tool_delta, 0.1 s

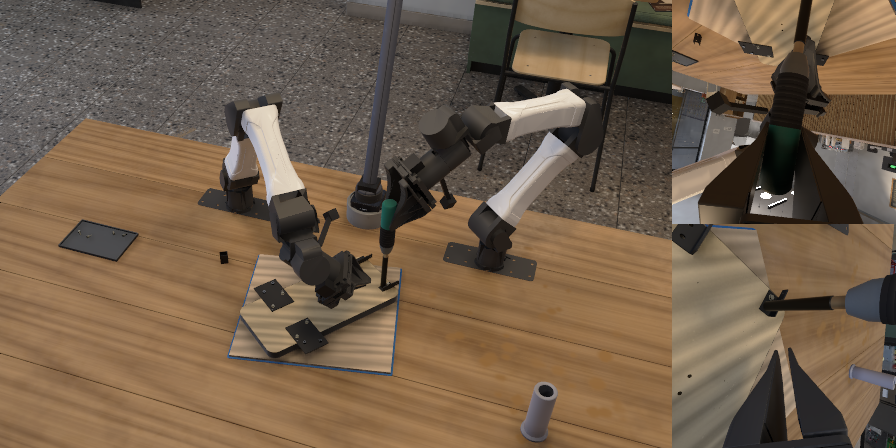R 69 1065 1097, 73 68 2, 68 -73 -9, 10. L 116 943 1134, -77 53 -36, 43 1 -90, 30. Camera 1150, 1 64 77, 100 -1 0

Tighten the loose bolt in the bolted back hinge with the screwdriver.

R500500500 L487498486500499501490
